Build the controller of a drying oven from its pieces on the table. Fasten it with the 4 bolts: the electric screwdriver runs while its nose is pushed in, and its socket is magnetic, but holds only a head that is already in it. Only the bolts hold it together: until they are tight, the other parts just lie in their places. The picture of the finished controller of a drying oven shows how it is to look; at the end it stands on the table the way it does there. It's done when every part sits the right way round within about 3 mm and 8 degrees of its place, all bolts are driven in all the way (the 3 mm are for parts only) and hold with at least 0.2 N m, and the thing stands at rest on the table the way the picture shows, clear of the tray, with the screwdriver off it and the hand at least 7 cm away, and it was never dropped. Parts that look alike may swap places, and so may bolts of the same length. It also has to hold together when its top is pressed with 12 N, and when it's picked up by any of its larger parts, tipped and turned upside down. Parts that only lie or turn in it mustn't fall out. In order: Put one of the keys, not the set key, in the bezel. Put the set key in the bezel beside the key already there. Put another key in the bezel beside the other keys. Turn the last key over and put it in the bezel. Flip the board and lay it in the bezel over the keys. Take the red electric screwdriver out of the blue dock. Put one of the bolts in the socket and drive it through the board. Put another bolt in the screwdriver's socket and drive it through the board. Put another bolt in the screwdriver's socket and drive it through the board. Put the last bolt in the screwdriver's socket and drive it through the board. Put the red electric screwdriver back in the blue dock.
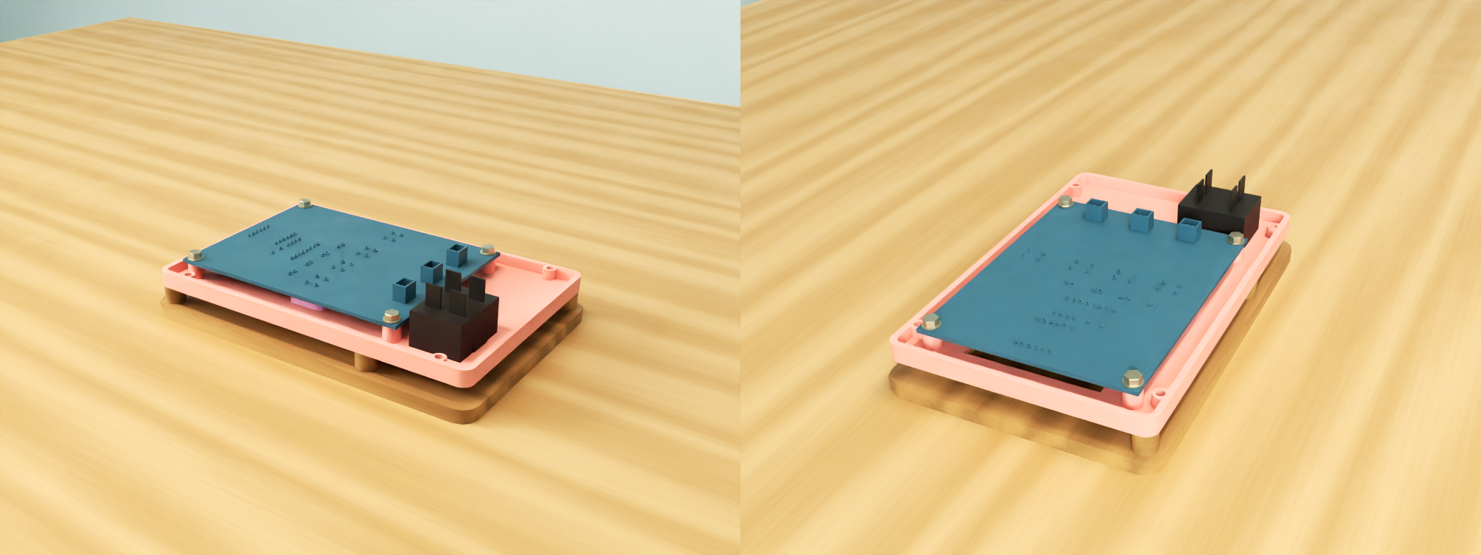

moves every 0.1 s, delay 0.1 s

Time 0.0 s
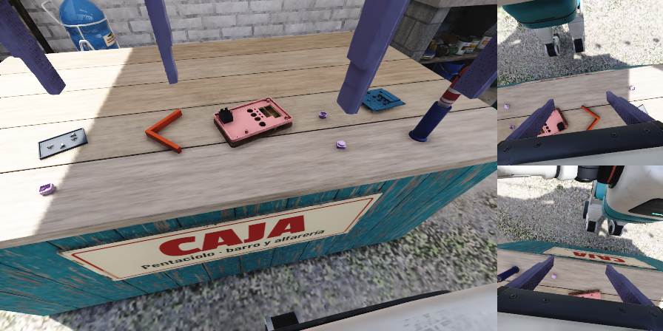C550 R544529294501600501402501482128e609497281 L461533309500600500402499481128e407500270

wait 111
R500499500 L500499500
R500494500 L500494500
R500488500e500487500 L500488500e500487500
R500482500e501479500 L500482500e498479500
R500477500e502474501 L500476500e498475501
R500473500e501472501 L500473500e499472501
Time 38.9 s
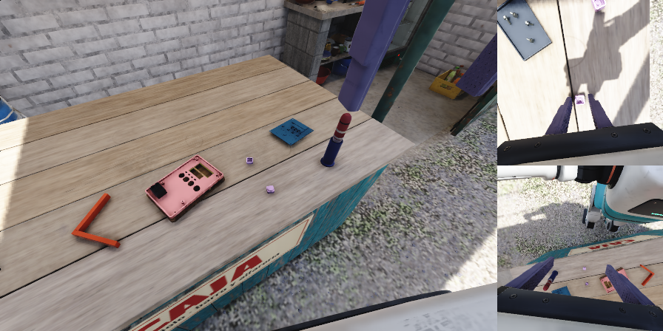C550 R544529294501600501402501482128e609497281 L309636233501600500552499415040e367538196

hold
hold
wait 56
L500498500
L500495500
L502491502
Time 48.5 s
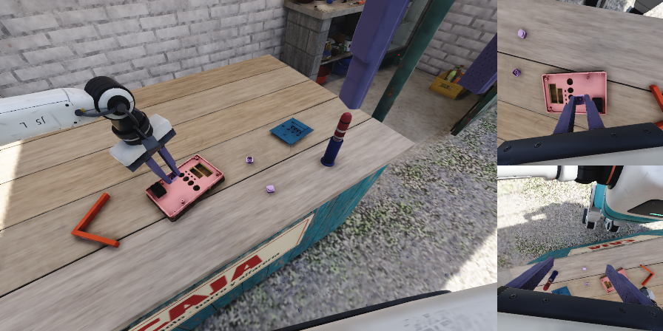C550 R544528294501600502402501482128e608497281 L451618337511599511440515422022e395537271

L517515513502505500500e517508511
L510512508501503500500
L505505505501502500500
hold
hold
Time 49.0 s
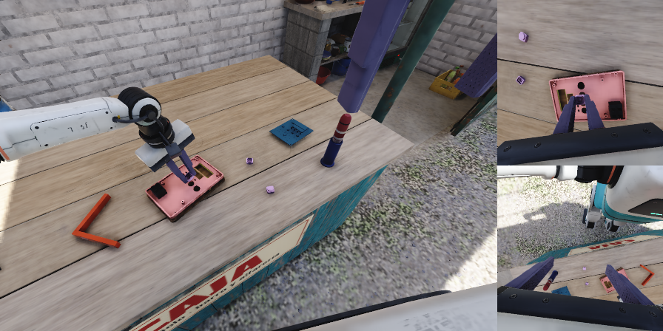C550 R544529294501600502402501482128e609497281 L458625342512599512434517427022e404541277

hold
hold
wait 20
L500502500
L500505500
L499509500
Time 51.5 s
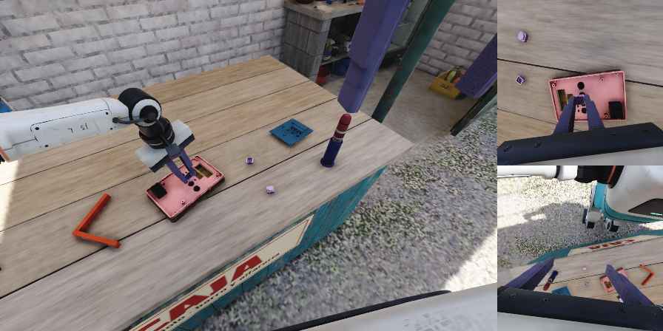C550 R544529294501600501402501482128e609497281 L458625342512599512434517427022e404541277

L499513501
L500513501
L501509500501500500500
L501505500
L500503499
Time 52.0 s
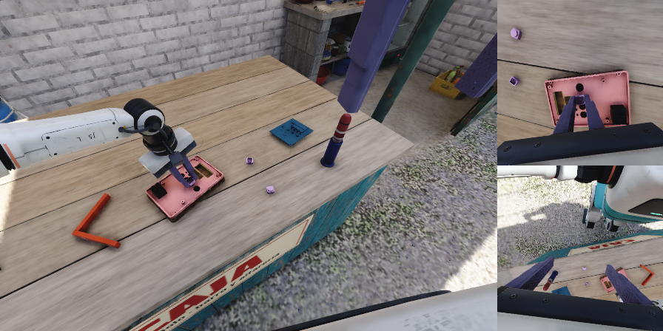C550 R544529294501600501402501482128e609497281 L458631342511599513434517427022e405544277

L499503499
hold
hold
L499501499
L498501499499500501500
L499501499497500502500
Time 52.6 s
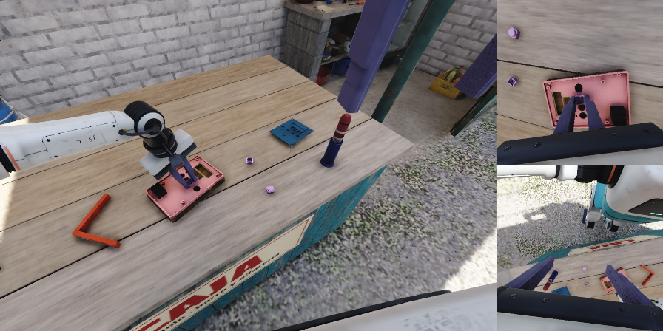C550 R544529294501600501402501482128e609497281 L458632342512599513434517427022e404545277

L500501500495500504500
L500501500495500505500
L500501500495500505500
L500501500496500504500
L500501500497500503500
